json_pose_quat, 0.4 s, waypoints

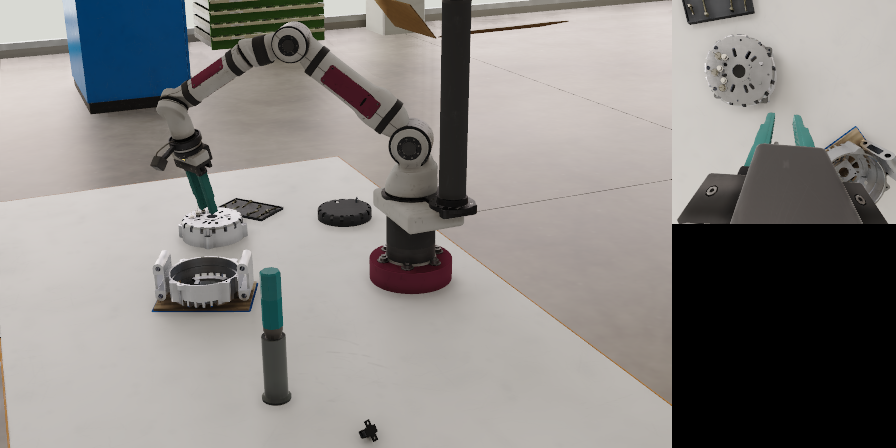R 356 -275 880, -24 -12 -96, -40 92 -1, 26. Camera 748 1583 1561, -32 -87 -36, -93 36 -2
{"arm": {"position": [0.356, -0.275, 0.880], "rotation": [0.129, 0.201, -0.970, 0.033], "gripper": 0.026}}

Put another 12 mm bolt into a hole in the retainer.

{"arm": {"position": [0.274, -0.410, 0.853], "rotation": [0.103, 0.277, -0.955, 0.034]}}
